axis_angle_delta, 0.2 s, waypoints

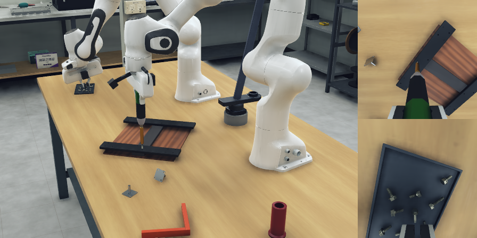R 499 -674 32, -17 -1 -98, -98 -5 17, 7. L 465 150 227, 1 -1 -100, 0 -100 1, 30. Camera 909 1616 789, -34 -86 -39, -93 38 -1

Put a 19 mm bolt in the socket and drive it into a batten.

right position: 0.1 0.0 0.0; rotation: 0.16 -0.44 -0.88 0.5; gripper: 0.8
left position: 0.0 0.0 -0.3; rotation: 0.30 0.65 -0.70 0.8; gripper: 0.0
